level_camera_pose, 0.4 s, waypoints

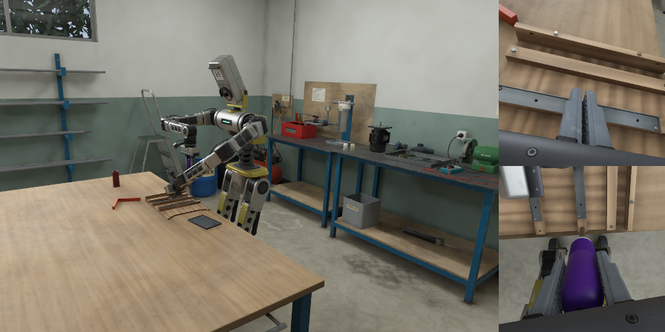R -321 514 1935, -1 100 0, -71 0 70, 34. L -420 657 1860, -47 61 64, 81 0 59, 3. Base. Camera 708, 1 25 97, 100 -3 0
R420629734499600500429500570034 L395664715453561564581500559003 B500500500

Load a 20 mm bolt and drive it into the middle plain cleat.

R420629734498600499428500570024 L395664715453561564580500559007
